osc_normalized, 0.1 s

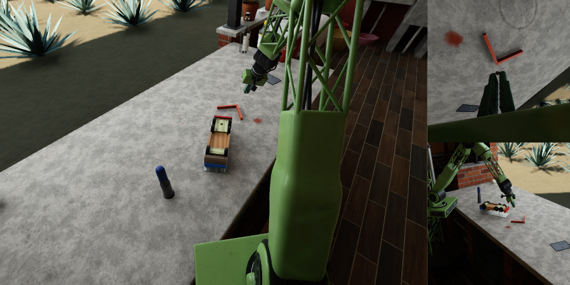R 857 -102 170, 34 19 -92, 4 98 21, 6. Base. Head -8 48. Camera 18 184 740, 66 -9 -74, -14 -99 0

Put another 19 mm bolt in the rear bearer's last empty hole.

[-0.119, 0.098, 0.000, -0.037, 0.102, 0.131, 1.00, 0.000, 0.000, 0.000, 0.000, 0.000]
